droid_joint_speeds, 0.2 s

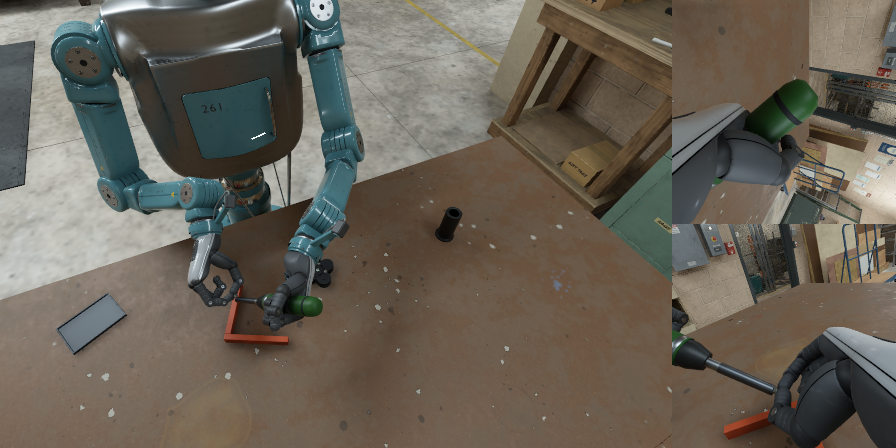R joints 17 13 -34 120 -31 -76 114, 540 -130 103, 70 42 -58, 51 -86 -1, 0, tips 17 40 105, 19 52 108, 7 44 67. L joints 48 0 -37 75 53 -26 120, 652 -104 227, 32 -85 42, -64 13 76, 0, tips 35 -64 102, 20 -38 67, 5 -38 66. Torso joints 255. Base. Camera 893 -102 744, -54 28 -79, 43 90 3

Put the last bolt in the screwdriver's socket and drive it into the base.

[0.12, -0.01, -0.51, -0.30, -0.95, -0.24, 0.56, 0.99, 0.000, 0.000, 0.000, 0.000, 0.000, 0.000, 0.000, 0.000, 0.000, 0.00, 0.00, 0.00, 0.00, 0.00, 0.00, 0.00, 1.00, 0.000, 0.000, 0.000, 0.000, 0.000, 0.000, 0.000, 0.000, 0.000, 0.000, 0.000, 0.000, 0.00]
